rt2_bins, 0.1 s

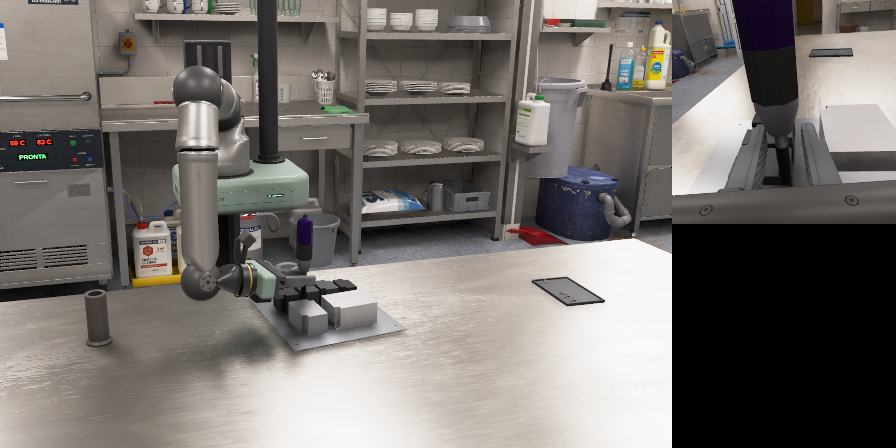R 485 91 81, -19 97 -15, 98 19 1, 28. Base. Camera 1755 -285 595, -90 31 -29, 32 95 2

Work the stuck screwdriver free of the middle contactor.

0 128 128 128 129 128 116 190 128 128 128
